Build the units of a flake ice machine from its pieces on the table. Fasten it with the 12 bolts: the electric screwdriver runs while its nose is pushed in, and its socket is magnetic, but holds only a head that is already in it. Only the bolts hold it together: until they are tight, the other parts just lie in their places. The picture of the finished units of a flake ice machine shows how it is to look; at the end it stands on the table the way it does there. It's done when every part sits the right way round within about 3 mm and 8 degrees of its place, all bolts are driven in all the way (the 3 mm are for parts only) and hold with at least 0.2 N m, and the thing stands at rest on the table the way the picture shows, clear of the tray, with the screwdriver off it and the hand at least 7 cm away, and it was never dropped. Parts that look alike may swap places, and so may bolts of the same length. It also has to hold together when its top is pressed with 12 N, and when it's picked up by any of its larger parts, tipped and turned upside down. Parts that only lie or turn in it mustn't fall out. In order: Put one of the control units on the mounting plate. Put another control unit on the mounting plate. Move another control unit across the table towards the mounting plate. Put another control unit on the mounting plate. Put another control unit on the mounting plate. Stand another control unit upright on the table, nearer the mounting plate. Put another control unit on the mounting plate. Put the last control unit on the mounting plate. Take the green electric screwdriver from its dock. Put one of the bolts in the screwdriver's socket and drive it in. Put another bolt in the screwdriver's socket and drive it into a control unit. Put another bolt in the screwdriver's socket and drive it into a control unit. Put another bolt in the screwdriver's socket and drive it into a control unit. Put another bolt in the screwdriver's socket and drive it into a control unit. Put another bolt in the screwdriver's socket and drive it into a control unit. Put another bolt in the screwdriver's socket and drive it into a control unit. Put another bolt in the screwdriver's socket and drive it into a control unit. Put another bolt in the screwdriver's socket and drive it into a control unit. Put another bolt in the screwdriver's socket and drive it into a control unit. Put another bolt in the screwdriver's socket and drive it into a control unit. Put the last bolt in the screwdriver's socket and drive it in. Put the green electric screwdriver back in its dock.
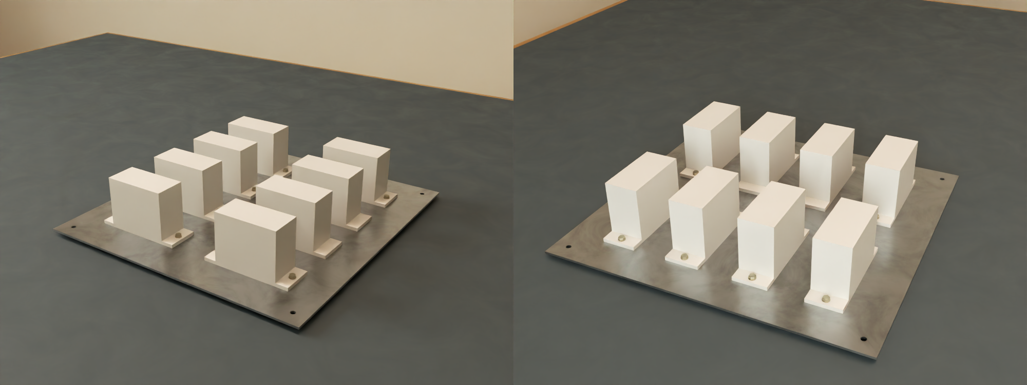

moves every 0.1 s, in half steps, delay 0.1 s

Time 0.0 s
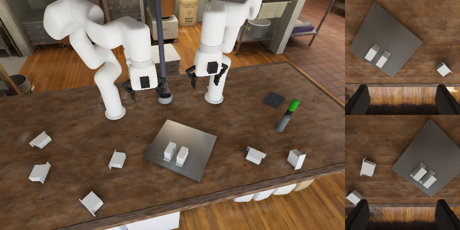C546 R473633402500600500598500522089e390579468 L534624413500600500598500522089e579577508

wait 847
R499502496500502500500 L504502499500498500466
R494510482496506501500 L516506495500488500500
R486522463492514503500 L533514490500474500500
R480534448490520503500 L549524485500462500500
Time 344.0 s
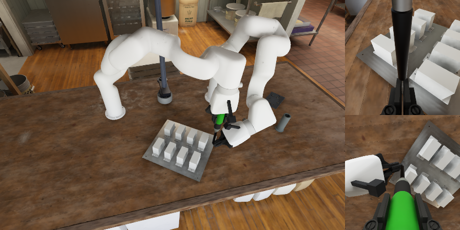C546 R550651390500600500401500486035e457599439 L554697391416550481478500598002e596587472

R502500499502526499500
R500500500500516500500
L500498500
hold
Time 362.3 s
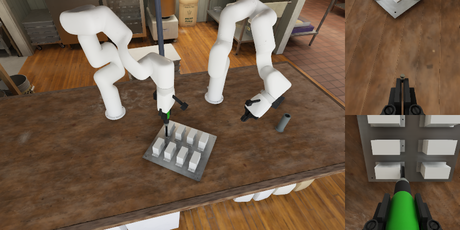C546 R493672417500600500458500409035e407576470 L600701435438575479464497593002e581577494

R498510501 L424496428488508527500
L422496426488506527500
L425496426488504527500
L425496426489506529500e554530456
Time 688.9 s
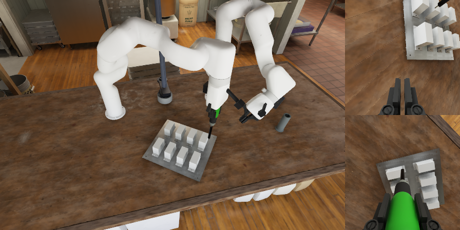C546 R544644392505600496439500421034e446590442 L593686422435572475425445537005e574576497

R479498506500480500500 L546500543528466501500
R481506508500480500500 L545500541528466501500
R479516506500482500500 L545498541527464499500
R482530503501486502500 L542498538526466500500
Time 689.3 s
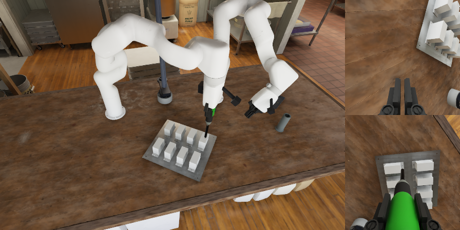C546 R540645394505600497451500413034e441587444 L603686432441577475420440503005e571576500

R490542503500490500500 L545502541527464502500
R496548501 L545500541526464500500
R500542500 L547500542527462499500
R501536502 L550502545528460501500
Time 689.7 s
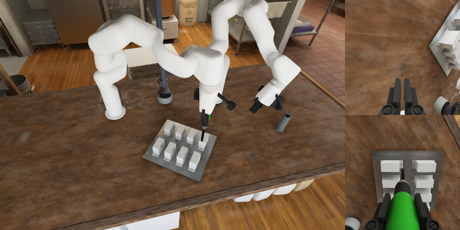C546 R537653394505600498458500409034e439585444 L613686441447581475425442470005e569576502

R498536501 L550502545527458502500
R500532500 L551502546527456502500
R500526500 L554506550527454502500
R498522501 L556508553527452502500
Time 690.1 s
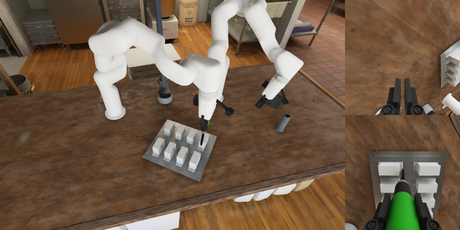C546 R537661394505600497458500409034e439586444 L624686451454586476441451436005e570576502

R500514500 L558506551527452502500
R500508500 L559502553527450502500
L557504557528446504500
L557508557527444502500
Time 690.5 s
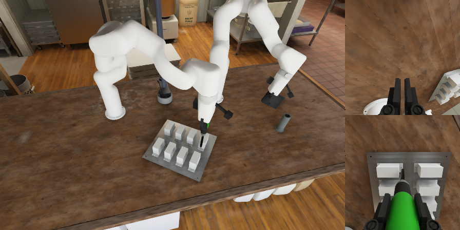C546 R537665395505600497458500409034e440586443 L636687462461589478471466411005e573576502

L556514556527444502500
L557524557525444503500
L556532556524446502500
L552538551522448503500
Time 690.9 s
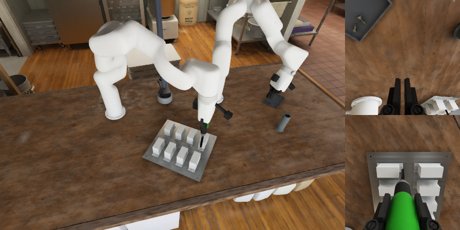C546 R537666395505600497458500409034e440586444 L649690475467593481513484402005e579577501

L546536543520456502500
L532534531514470502500
L520532520508480501500
L509522508
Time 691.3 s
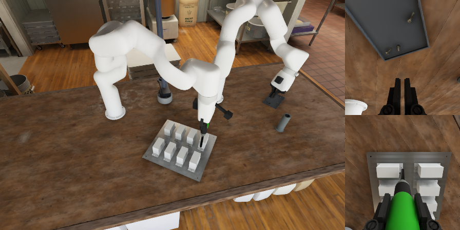C546 R537666395505600497458500409034e440586444 L658698485471594484545499411005e590578500

L502510503502498499500
hold
hold
hold
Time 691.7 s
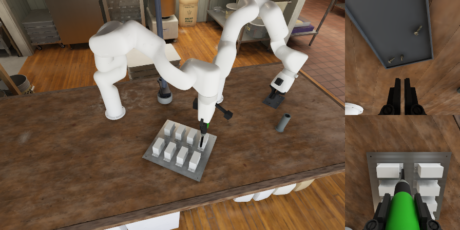C546 R537665395505600497458500409034e440586443 L660701486471595484549500413005e592579500

hold
hold
hold
hold
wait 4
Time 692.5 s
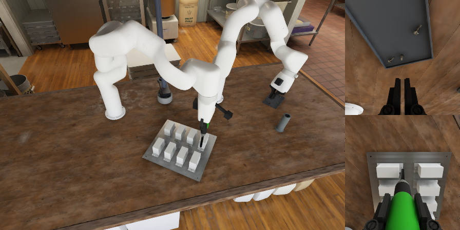C546 R537666395505600497458500409034e440586443 L659701486472595484548500412005e592579500

hold
hold
hold
hold
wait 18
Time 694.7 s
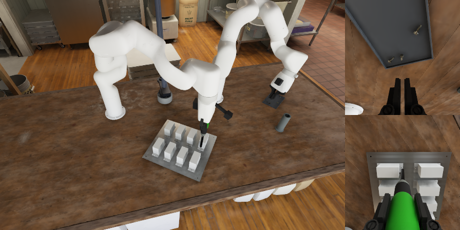C546 R537665395505600497458500409034e440586443 L659701486472595484548500412005e592579500

hold
hold
hold
hold
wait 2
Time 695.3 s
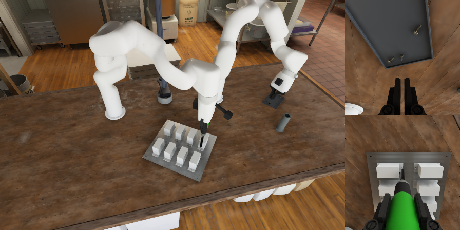C546 R537666395505600497458500409034e440586443 L659701486472595484548500412005e592579500

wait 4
L500502500
R500500503 L500510500
R500504503 L500520500
R501506504 L499528498
R502508503 L500532500e522508503
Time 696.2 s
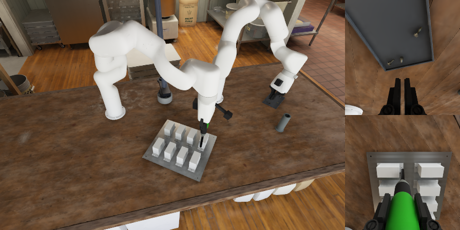C546 R537666395505600497458500409034e440586444 L660703486471595484548500413005e594579500

R502510503 L500530500
R501510502 L500526500
R500508500 L502518499
R500506500 L501514502
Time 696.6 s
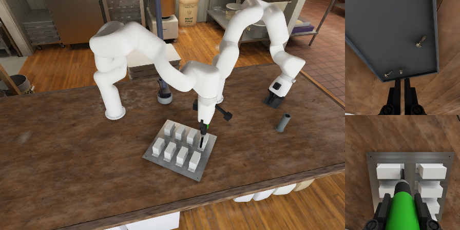C546 R538668396505600497458500409034e440586443 L659710485471595485548500412005e598581500

R499506498 L500508500
R499504498 L499504498
L500502497
R499498498 L502504499
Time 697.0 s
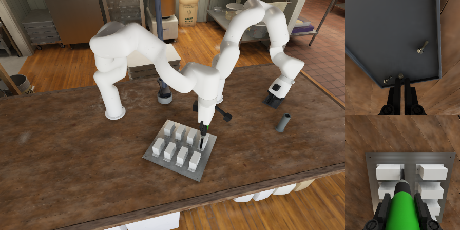C546 R538670395505600498458500409034e440586443 L660712485471595484548500412005e600582500

R502496499 L502506499
R504496499 L502504499
R502500503
R499498506 L500502500
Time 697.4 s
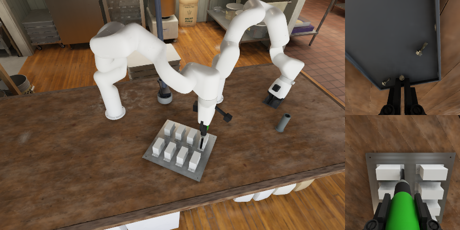C546 R538670395505600498458500409034e441587443 L660713485472595484548500412005e600582500

R497498502
R497498500
R499502498
R502500499
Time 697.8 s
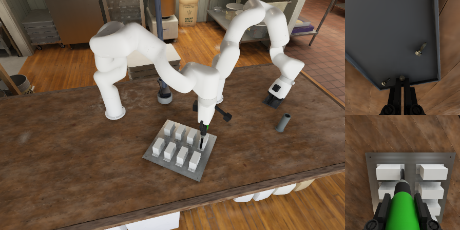C546 R538670396506600497458500409034e440586443 L660713485472595485548500412004e600582500

hold
hold
hold
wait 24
L500498500
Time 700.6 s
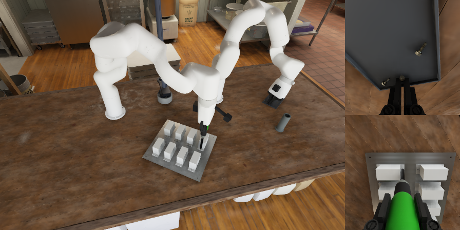C546 R538670396505600497458500409034e441586443 L660713485472595484548500412004e600582500

hold
L498498501
L497500500
L499502498
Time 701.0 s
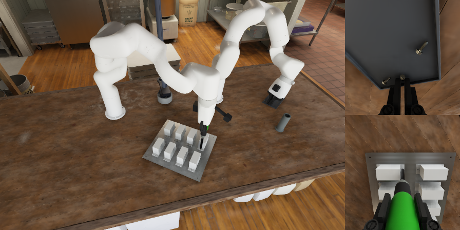C546 R538670396505600497458500409034e441586443 L660712485472595484548500412005e600582500

hold
L500502500
hold
hold
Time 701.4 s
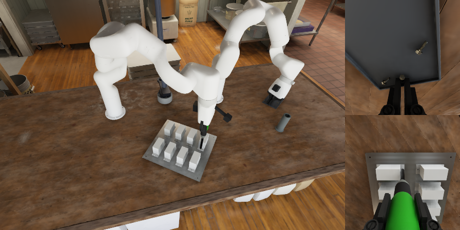C546 R538670396505600497458500409034e441586443 L660713485472595484548500412004e600582500

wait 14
R500500500 L500502500500500500495
R500502500
R499504498
R502504499
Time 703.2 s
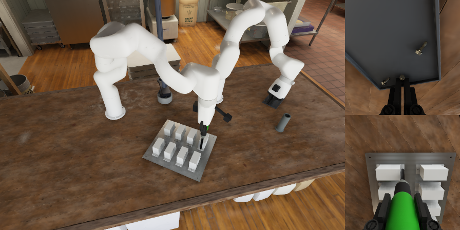C546 R538670396505600497458500409034e441586443 L660713485472595484548500412003e600582500

R503504500
R500504503
R495504504
R496504498
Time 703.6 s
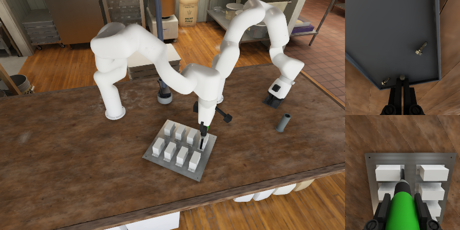C546 R538671396505600497458500409034e441587443 L660713485472595484548500412002e600582500

R499504496
R500504497
R504504502
hold
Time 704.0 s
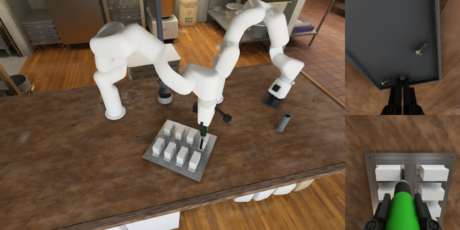C546 R538671395506600498458500409034e441587443 L660713485472595484548500412002e600582500

hold
hold
hold
hold
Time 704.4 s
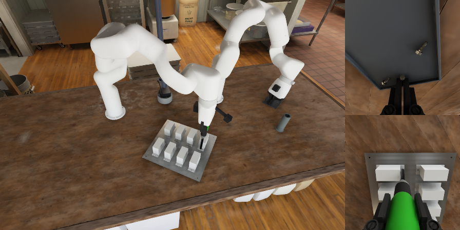C546 R538671395505600497458500409034e441587443 L660713485472595484548500412002e600582500

R500506500 L499496498
R500510500 L496476498
R498512501 L491454492496508498500
R498512501 L477440477489524499500
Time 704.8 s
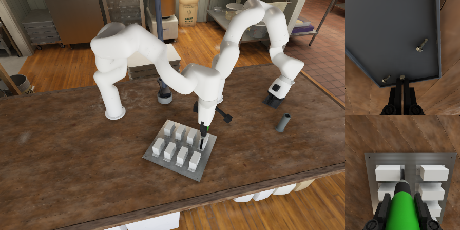C546 R538671395505600498458500409034e441587443 L659711485471595484548500412002e598581500

R498514501 L455440459482540499500
L447446448478550497500
L439458444473556498500
L435472442473558498500
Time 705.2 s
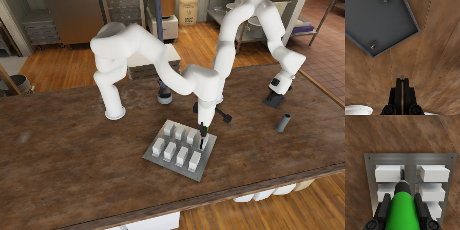C546 R538672395505600497458500409034e441587443 L651698477470593481523488404002e585577500

L436482441472556496500
R497512500 L438488439472554499500
L439492444472554499500
L440496448472552496500
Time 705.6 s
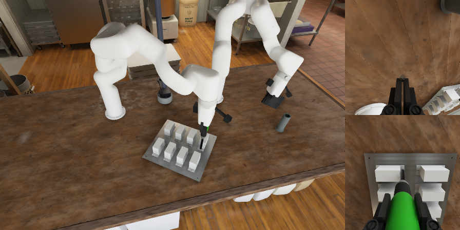C546 R538672395505600497458500409034e441587443 L637693464462590476481468407002e576576500

L441496450472548496500
R497512502 L439496451470546498500
L439494451470546498500
L446496453473542498500
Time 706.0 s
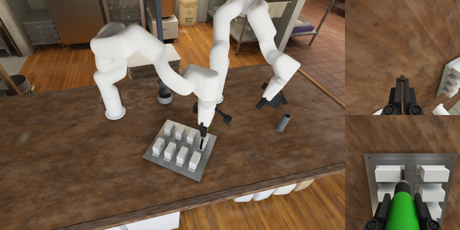C546 R538672395506600497458500409034e441587443 L624692452455585474448451430002e572576501

R498512501 L448498452475540497500
L447500455473538498500
L450498455473538498500
L448498456473538498500
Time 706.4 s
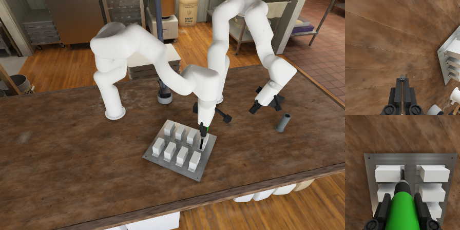C546 R538672395505600497458500409034e441587443 L612692442448581472429441460002e571576501

R497514500 L450498458473536498500
L452502461473534498500
L454502460473534498500
R498512501 L453502458473534498500
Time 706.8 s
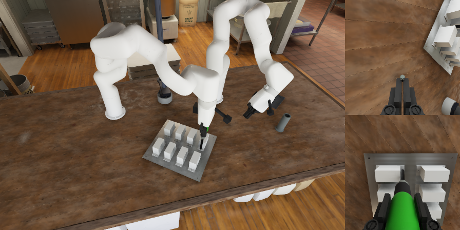C546 R538672395506600497458500409034e441587443 L601691433442576472422438494002e572576500

L454500457473532498500
L451500457472532499500
L453500456469534499500
R497514502 L451502457469534499500
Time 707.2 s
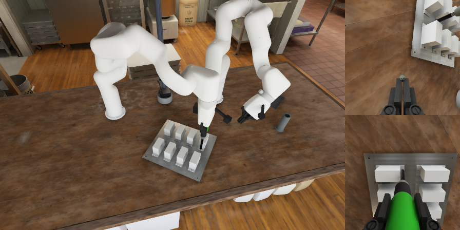C546 R538672395505600497458500409034e441587443 L591692423436572472423442527002e574576497

L446504453467536500500
R498514501 L448504452467534500500
L442506449464536500500
L440506445460538501500
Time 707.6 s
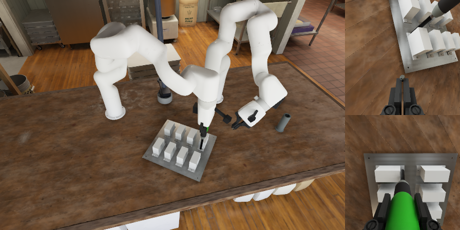C546 R538673395505600497458500409034e441587443 L579692414429565474435452559002e579577491

L437510448458538502500
L437512445457536500500e538518458
L441512447460534501500
R497514500 L449512451464530503500
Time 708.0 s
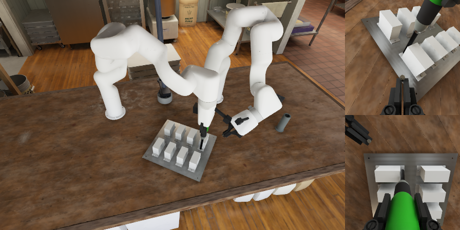C546 R538673395505600497458500409034e441587443 L566694401421557477457475587002e586581481

L455512459470524503500
L465510469476518501500
R498514501 L476506478483514501500
L489504489
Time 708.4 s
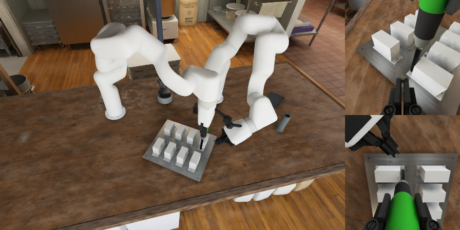C546 R538673395505600498458500409034e441587442 L556697392416551480475496597002e593586473

hold
R497514502
hold
hold
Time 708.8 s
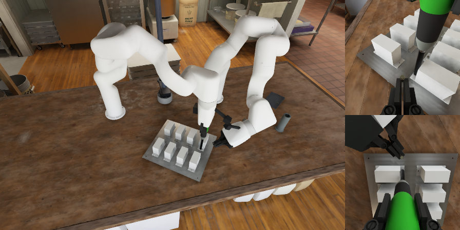C546 R538673395505600497458500409034e441587442 L555697391416550481478500598002e594587471

hold
hold
hold
hold
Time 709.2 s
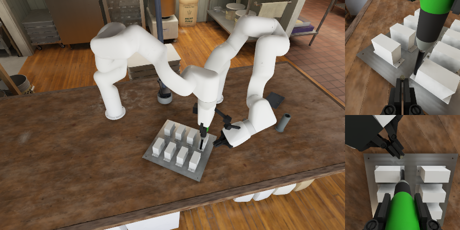C546 R538673395506600497458500409034e441587443 L555697391416550481478500598002e594587471

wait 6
R498510501
R497502502
R497494502
R497486502
